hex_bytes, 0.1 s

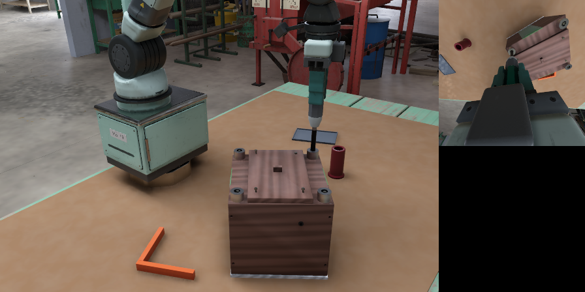R 195 299 819, 0 100 0, -38 -1 -92, 29. Camera 634, -2 45 89, 100 4 0

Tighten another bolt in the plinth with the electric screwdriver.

7F7809780800800800FFB
